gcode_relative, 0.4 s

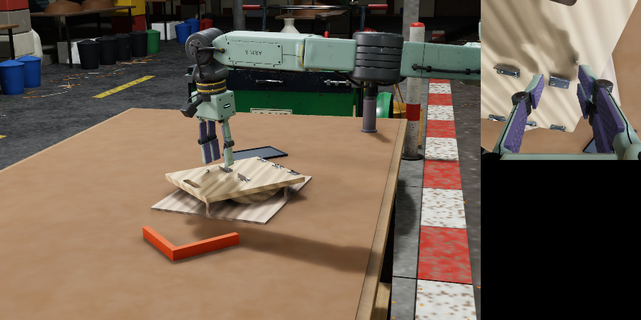R 825 162 81, -6 -8 -99, 87 -49 -1, 45. Base. Camera 386 1511 483, 27 -92 -28, -96 -27 -2

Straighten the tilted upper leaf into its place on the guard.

G91 G1 X0.6 Y-1.1 Z-1.5 A-0.9 B0.3 C-10.9 S44.5
